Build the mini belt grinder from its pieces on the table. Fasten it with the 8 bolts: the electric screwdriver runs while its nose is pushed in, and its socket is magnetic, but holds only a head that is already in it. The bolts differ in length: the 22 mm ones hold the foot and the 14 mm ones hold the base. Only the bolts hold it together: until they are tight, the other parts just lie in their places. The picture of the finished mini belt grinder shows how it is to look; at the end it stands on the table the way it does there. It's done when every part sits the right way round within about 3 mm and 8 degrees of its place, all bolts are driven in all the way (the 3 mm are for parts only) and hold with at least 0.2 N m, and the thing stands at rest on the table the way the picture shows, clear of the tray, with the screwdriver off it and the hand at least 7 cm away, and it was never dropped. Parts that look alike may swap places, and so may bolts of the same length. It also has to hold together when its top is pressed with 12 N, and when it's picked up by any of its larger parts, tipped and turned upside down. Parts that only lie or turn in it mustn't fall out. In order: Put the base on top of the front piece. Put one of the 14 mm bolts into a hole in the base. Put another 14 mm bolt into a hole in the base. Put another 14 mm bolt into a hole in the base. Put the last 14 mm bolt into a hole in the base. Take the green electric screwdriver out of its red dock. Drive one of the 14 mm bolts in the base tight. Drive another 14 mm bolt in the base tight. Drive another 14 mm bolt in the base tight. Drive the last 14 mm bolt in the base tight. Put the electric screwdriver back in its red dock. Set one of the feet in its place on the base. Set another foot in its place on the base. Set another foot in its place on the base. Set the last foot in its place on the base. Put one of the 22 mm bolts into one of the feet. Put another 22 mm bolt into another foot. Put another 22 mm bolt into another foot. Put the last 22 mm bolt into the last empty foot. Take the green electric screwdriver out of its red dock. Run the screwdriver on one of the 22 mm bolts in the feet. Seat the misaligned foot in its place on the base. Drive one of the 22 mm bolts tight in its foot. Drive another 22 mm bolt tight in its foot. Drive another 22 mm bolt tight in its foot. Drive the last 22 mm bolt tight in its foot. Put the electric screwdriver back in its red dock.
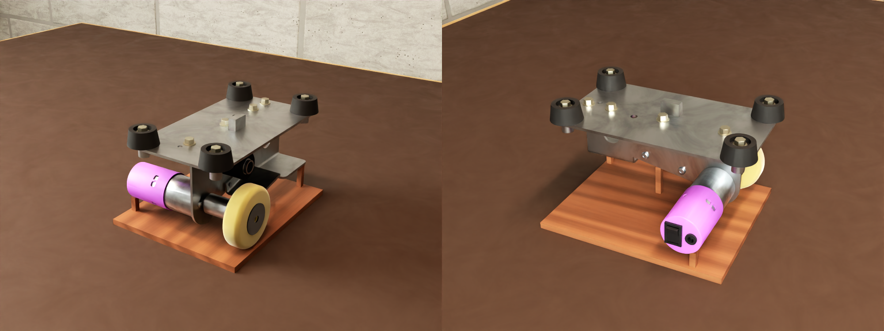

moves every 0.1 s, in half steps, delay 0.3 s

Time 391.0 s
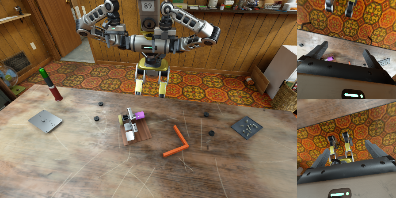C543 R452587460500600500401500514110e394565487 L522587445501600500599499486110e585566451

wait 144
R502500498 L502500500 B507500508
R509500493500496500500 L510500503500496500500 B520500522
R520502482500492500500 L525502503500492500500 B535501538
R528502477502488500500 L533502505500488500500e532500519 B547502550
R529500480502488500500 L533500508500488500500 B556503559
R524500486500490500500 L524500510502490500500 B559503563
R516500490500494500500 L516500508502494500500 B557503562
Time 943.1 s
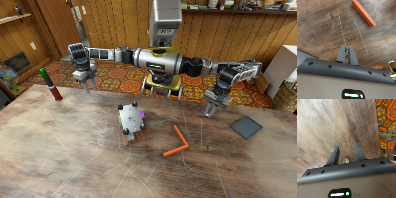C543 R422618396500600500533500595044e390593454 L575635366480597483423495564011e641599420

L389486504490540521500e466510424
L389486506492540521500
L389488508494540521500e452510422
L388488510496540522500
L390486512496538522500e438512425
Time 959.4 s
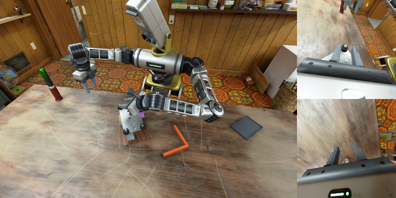C543 R422618396500600500533500595044e390592454 L468622374425548546547490588031e575622361

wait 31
L503500500
R490494503500500503500 L512498494498500496500
R477486508502502504520e499486512 L525494486494500491500
R453474513504504508500e500474524 L549490474490498483500
R431468519503506512500e501462536 L572490463486496475500
R412464525505506516500e506454546 L590492452482496470500
R399462530507506518500e509448549 L599492446480498466500
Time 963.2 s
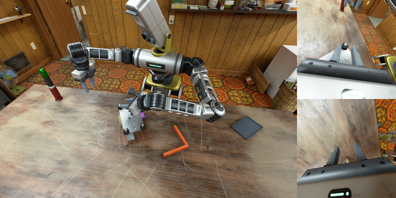C543 R420617397498600501533500594056e390591455 L471622373427551545547490588031e577620361

R390466531507508518500e513456544 L604496442480496463500
R383472531507508520500e511464535 L605494441480496463500
R385478532507508520500e508474526 L603496444480496466500
R390480531509508519500e507482518 L598498448482498467500
R395482532509508519500 L601500447482498464500
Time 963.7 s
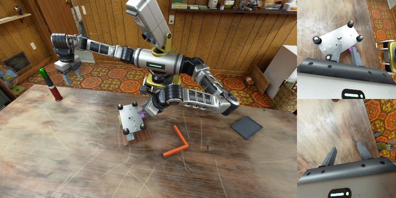C543 R396608404485599506539500592064e392580466 L494620360443576532541493591031e588608362

R396482531509506519500 L604500445481496461500
R403484528510506517500e501492498 L607498445481496461500e528462516
R414488526508506516500 L606500446482496464500e533452522
R437492518506504512500 L599500449483496465500e532450524
R462496512504502508500 L586500456485498469500e525458520
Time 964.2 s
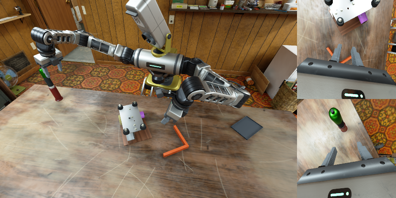C543 R367602412470594515545500589064e393577471 L522619345470594516536496593031e597599365

R483498503 L561500468489498477500e515466516
L540500479493498485500
L518498489e504486505
hold
R500500500 L500500500
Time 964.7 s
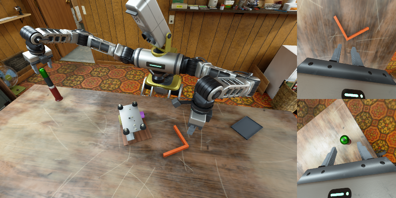C543 R352601417463591521548499588064e393575470 L546619333497600502533499595031e604588370

hold
hold
hold
hold
hold
